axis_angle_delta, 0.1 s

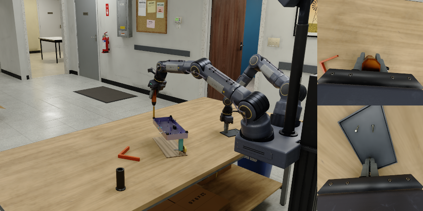R 506 -253 15, 1 0 -100, -84 54 -1, 2. L 776 183 288, 43 0 -90, 1 -100 1, 29. Base. Camera -645 1482 793, 70 -66 -28, -69 -73 1

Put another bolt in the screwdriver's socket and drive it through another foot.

right position: 0.0 0.0 -0.1; rotation: -0.31 -0.95 0.10 0.1; gripper: 0.3
left position: 0.0 0.0 -0.6; rotation: -0.15 0.97 -0.21 0.4; gripper: 0.0
